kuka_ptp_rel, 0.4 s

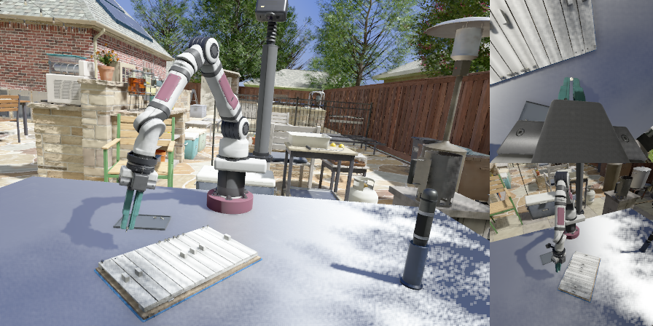R joints 26 37 104 -23 36 -51, 383 -223 75, 9 -18 -98, 46 -87 20, 6. Camera 1064 57 396, -98 -1 -21, -3 100 7

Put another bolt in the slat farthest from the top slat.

PTP_REL {A1 4.32, A2 4.93, A3 -6.65, A4 24.13, A5 -1.75, A6 -12.29}
GRIP(0.0)
